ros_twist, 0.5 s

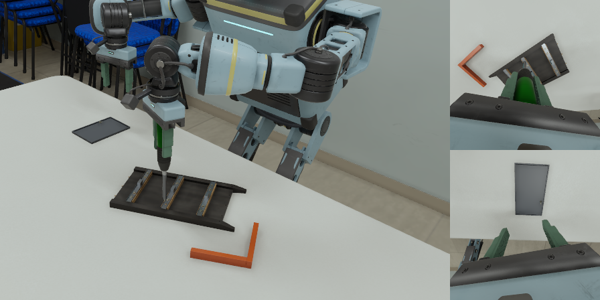R 387 -302 901, 0 0 -100, 27 -96 0, 70. L 601 105 939, 0 1 -100, -34 -94 -1, 31. Base. Camera 1241 741 1461, -70 -51 -50, -62 78 8

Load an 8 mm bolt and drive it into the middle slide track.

right_twist: {linear: {x: 0.000, y: 0.000, z: 0.000}, angular: {x: 0.00, y: 0.00, z: 0.00}}
right_gripper: {position: 0.070}
left_twist: {linear: {x: -0.008, y: -0.002, z: -0.015}, angular: {x: 0.00, y: 0.00, z: 0.00}}
left_gripper: {position: 0.000}
cmd_vel: {linear: {x: 0.000, y: 0.000}, angular: {z: 0.000}}
